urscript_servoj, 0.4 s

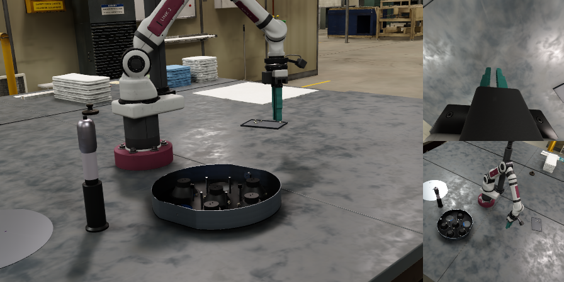R joints -58 32 103 -20 53 166, 231 328 108, 6 -5 -100, -88 47 -8, 12. Camera 1169 -741 435, -73 63 -27, 66 75 -5
servoj([-1.0046, 0.5619, 1.7983, -0.3504, 0.9325, 2.9023])
rq_move(216)

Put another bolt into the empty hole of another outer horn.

servoj([-1.2499, 0.6299, 1.6871, -0.3717, 0.9754, 2.9397])
